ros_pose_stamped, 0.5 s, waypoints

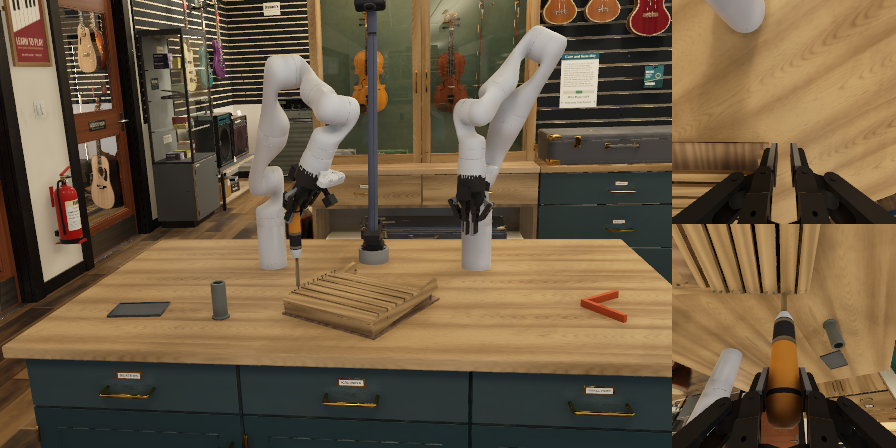R 440 -165 270, -27 -44 -86, 87 -50 -2, 31. L 296 294 195, 0 -1 -100, 50 87 -1, 14. Camera 2002 176 633, -96 -14 -24, -14 99 -4
right_pose: {position: {x: 0.4401, y: -0.1648, z: 0.2698}, orientation: {x: 0.833, y: 0.485, z: -0.234, w: 0.125}}
right_gripper: {position: 0.0312}
left_pose: {position: {x: 0.2962, y: 0.2940, z: 0.1948}, orientation: {x: -0.259, y: -0.966, z: 0.005, w: 0.000}}
left_gripper: {position: 0.0141}

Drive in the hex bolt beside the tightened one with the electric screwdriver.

right_pose: {position: {x: 0.4404, y: -0.1644, z: 0.2659}, orientation: {x: 0.833, y: 0.485, z: -0.234, w: 0.125}}
right_gripper: {position: 0.0215}
left_pose: {position: {x: 0.2964, y: 0.2940, z: 0.1951}, orientation: {x: -0.259, y: -0.966, z: 0.005, w: 0.000}}
